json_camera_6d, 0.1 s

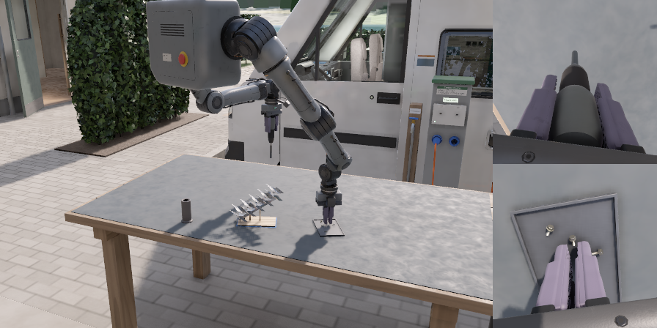R 327 227 1853, 2 95 31, 100 -4 7, 9. L 120 -169 2215, 1 95 31, -75 21 -63, 37. Base. Camera 820, -1 -95 -31
{"right": {"position": [0.327, 0.227, 1.853], "rotation": [-0.074, -0.306, 0.949, 0.997, -0.037, 0.066], "gripper": 0.009}, "left": {"position": [0.120, -0.169, 2.215], "rotation": [0.662, 0.228, -0.715, -0.750, 0.207, -0.628], "gripper": 0.037}, "base": [0.000, 0.000, 0.000]}

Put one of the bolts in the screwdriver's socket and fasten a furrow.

{"right": {"position": [0.327, 0.228, 1.852], "rotation": [-0.057, -0.307, 0.950, 0.998, -0.032, 0.049], "gripper": 0.009}, "left": {"position": [0.120, -0.170, 2.215], "rotation": [0.661, 0.225, -0.715, -0.750, 0.207, -0.628], "gripper": 0.000}, "base": [0.000, 0.000, 0.000]}
